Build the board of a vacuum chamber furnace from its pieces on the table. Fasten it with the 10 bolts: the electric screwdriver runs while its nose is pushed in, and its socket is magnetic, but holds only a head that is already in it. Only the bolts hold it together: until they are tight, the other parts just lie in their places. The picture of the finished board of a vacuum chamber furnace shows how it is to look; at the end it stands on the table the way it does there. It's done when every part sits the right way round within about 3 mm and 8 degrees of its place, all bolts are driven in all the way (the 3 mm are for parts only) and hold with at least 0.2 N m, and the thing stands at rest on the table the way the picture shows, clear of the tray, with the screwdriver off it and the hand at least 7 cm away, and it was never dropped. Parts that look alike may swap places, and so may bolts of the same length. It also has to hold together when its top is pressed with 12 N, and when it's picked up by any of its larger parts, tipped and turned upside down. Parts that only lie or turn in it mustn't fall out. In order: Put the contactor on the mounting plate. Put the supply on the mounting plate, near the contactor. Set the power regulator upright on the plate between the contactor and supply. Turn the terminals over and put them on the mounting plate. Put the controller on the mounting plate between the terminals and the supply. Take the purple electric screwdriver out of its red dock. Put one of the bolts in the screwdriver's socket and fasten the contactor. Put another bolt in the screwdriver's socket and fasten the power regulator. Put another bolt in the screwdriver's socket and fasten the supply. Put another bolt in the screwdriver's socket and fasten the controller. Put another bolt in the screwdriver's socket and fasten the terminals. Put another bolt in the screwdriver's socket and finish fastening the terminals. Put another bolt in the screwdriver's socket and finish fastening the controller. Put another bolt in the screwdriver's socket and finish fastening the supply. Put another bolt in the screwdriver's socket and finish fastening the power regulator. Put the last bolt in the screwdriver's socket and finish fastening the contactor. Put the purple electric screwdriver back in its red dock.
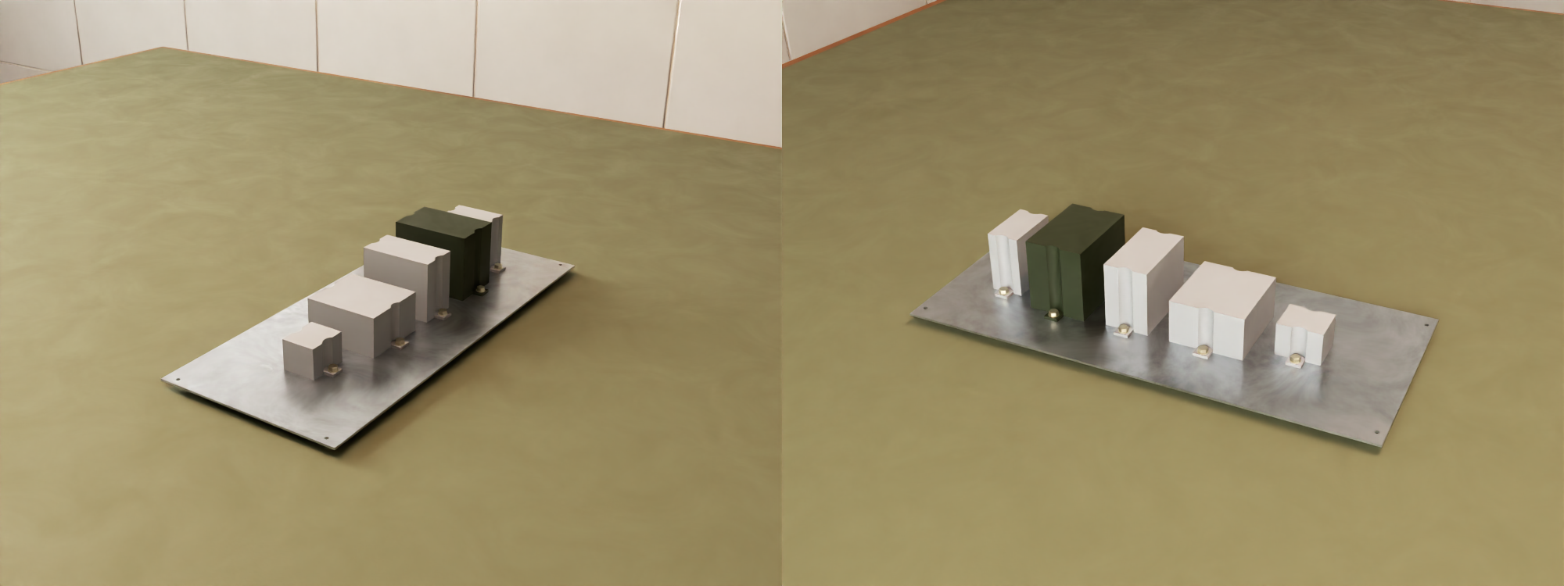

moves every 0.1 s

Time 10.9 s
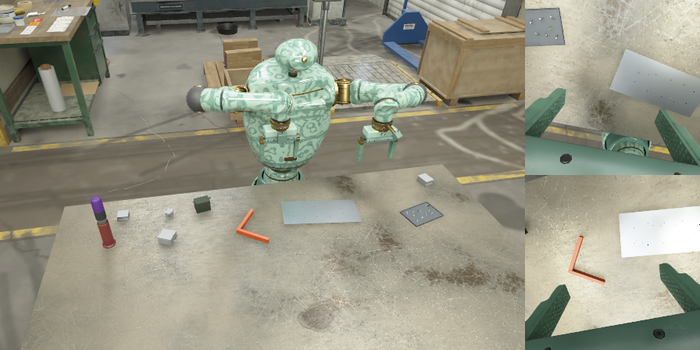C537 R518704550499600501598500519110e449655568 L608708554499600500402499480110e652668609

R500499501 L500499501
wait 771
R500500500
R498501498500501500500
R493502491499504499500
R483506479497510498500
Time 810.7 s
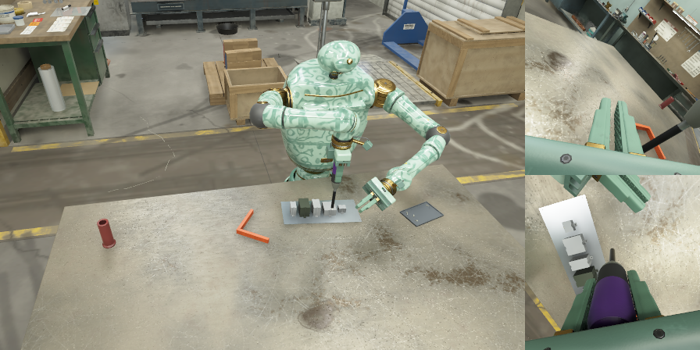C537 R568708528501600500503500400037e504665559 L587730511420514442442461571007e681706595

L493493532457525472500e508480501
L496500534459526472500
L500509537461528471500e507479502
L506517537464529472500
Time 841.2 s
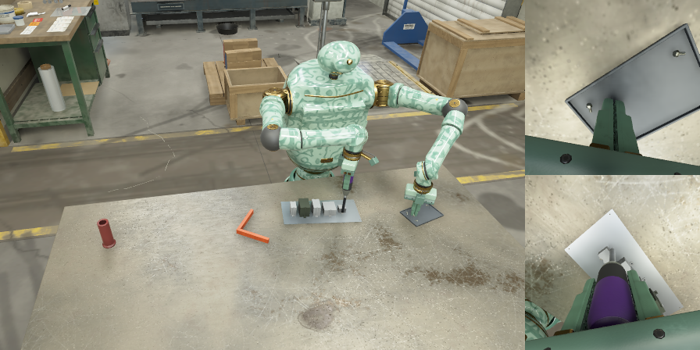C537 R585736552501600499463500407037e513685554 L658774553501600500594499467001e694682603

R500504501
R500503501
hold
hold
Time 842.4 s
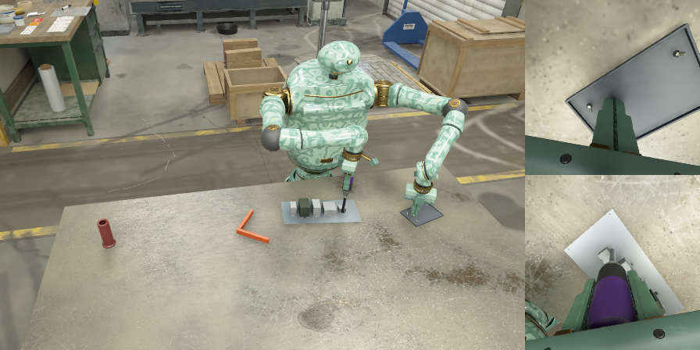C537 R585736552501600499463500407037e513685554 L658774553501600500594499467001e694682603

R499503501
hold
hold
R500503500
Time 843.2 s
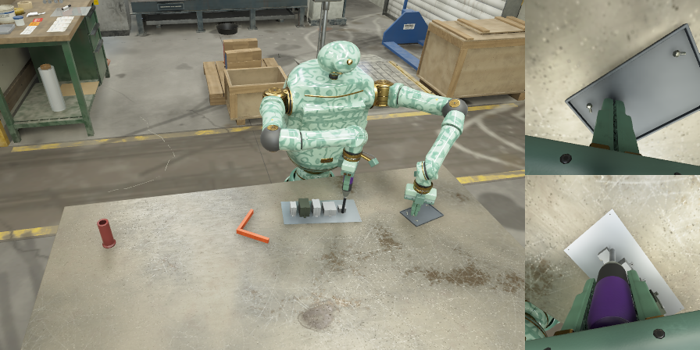C537 R585737552501600499463500407037e513686554 L658774553501600500594499467001e694682603

hold
hold
hold
hold
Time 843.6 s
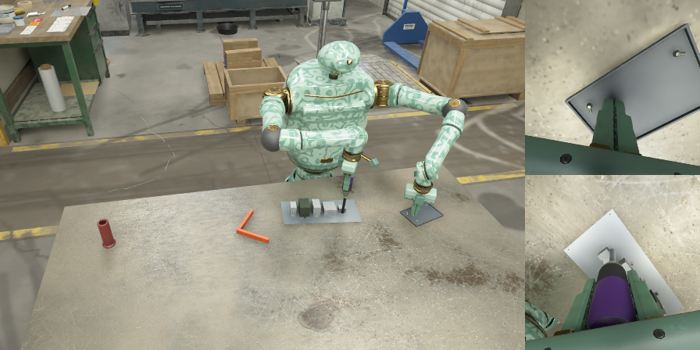C537 R585737552501600500463500407037e513686554 L658774553501600500594499467001e694682603

hold
hold
R499503500
hold
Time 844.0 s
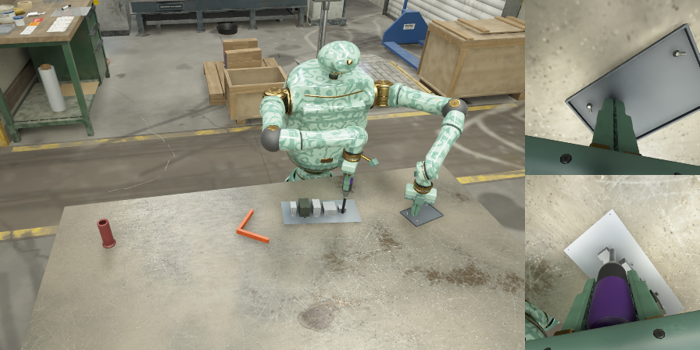C537 R585737552501600500463500407037e513686554 L658774553501600500594499467001e694682603

hold
hold
hold
hold
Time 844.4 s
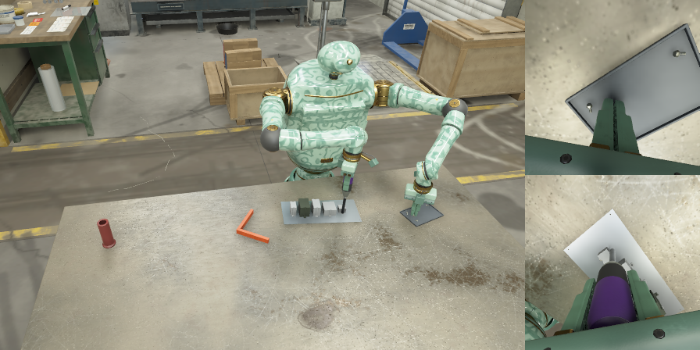C537 R585737552501600500463500407037e513686554 L658774553501600500594499467001e694682603

hold
hold
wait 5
R500499501500499500500
R500491501500497500500e501498501
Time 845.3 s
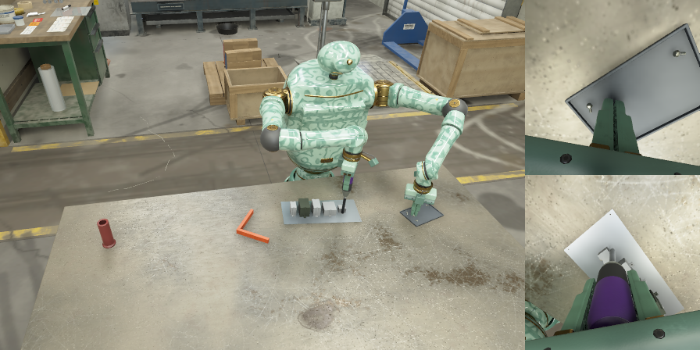C537 R585736552501600500464500407037e513686554 L658774553501600500594499467001e694682603

R501486501500497500500
R501488501500498500500
hold
hold
hold
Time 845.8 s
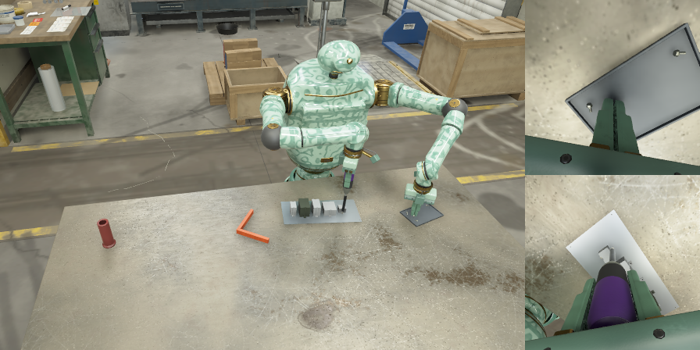C537 R585733552501600499466500406037e514684554 L658774553501600500594499467001e693682603

hold
hold
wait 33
R499496500 L500497500
R499492498 L499493500
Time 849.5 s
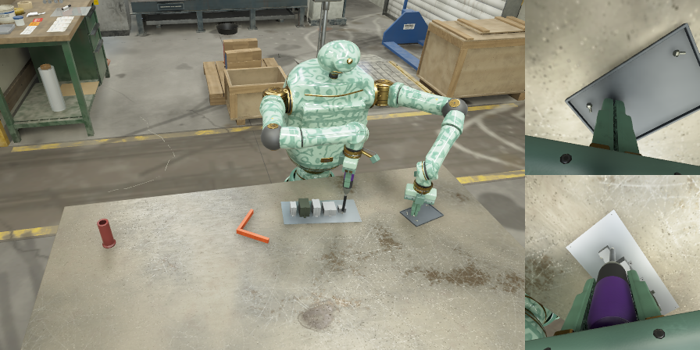C537 R585733552501600500466500406037e513684554 L659774553501600500594499467001e693681603

R499482497 L491486498499502503500
R499472497 L481482496498506507500
R496466496500498500500 L468484493496510513500
R492466493500497500500 L454488489493514519500
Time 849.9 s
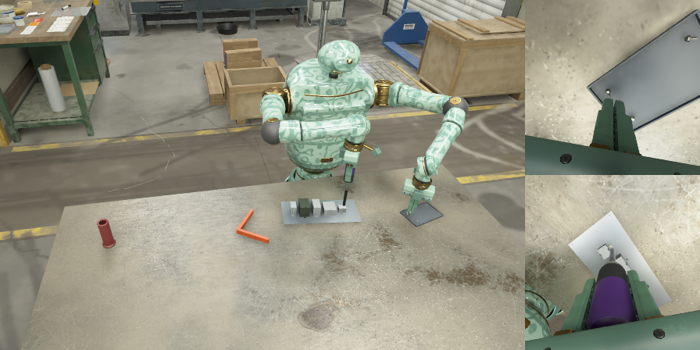C537 R585723550501600500467500406037e513677555 L651768551491600497591507460001e694680604

R489469488500495500500 L446490487491516522500
R487472484500494500500 L442489486489517523500
R486476483500493500500 L442488486488517523500
R486477484500493500500 L443487484487516523500
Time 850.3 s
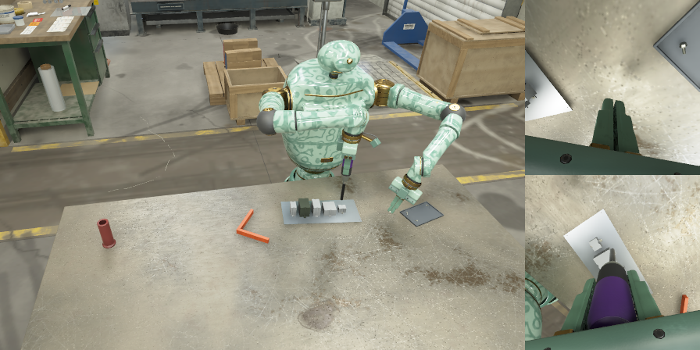C537 R579712544501600500475501403037e509669557 L628764545459591490573526437001e693688602

R486478483499493500500 L444486484485515522500
R485477483499493500500 L443486486483514522500
R485477483500493500500 L443486487482513522500
R485476483500493500500 L443486486481512522500
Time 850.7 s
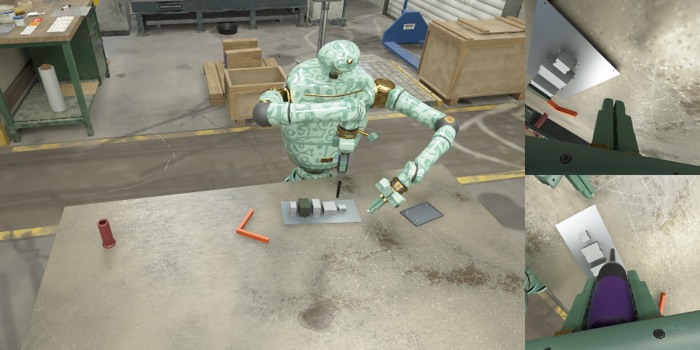C537 R573703537501600500486501401037e506662559 L604758538431571484549529417001e688701599

R486479483499493500500 L445485486480511521500
R487482484499494500500 L446484487479509521500
R489491488500495500500 L448484487479508520500
R493501492500497500500 L450485486479506520500
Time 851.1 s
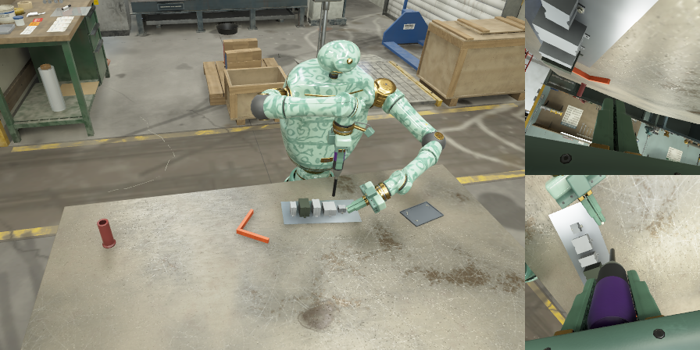C537 R568696530502600500495500400037e504658561 L581752532412542480529514405001e677717597

R496511496 L460488487483504516500
R498516500 L472492491488502512500
R500514502 L484495496493501507500
R500510502
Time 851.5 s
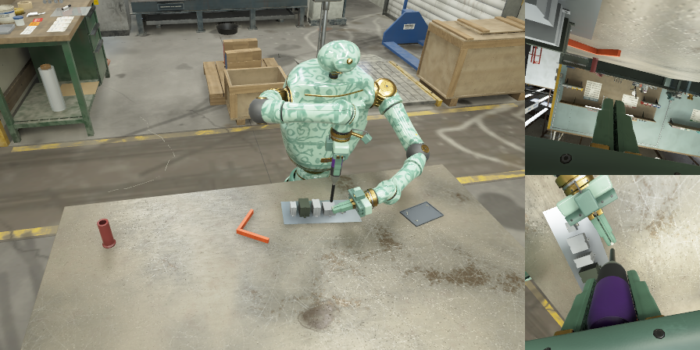C537 R567702529501600500496500400037e503661560 L568748528405522478523501403001e666729596

R500505501
R500501501
hold
hold
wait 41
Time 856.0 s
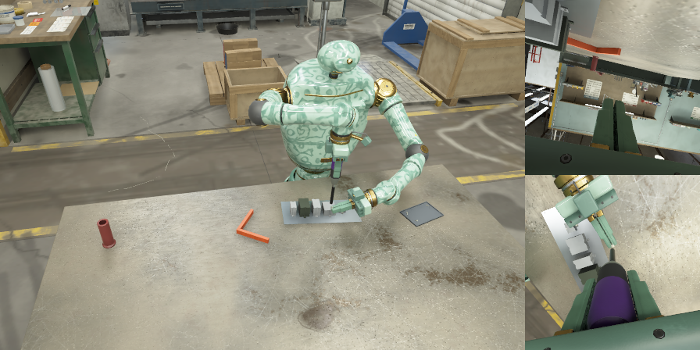C537 R567704529501600500495500400037e502662559 L568748528405521478523501403001e666729596

R501499501500499500500
R502501500500498500500
R503503499500498500500
R503505499500498500500
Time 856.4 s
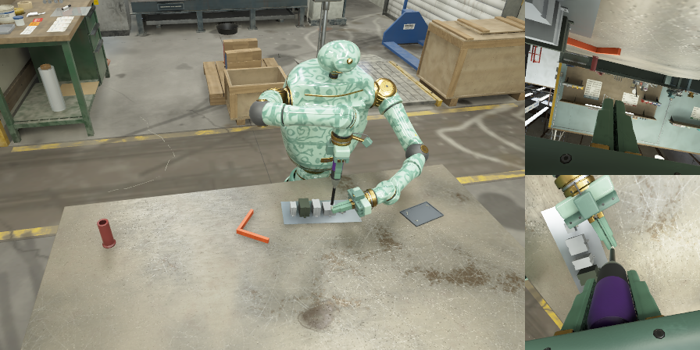C537 R568705528501600500498500400037e503663559 L568748528405521478523501403001e666729596

R502505500
R501505500499499500500
R501503501
R500501501
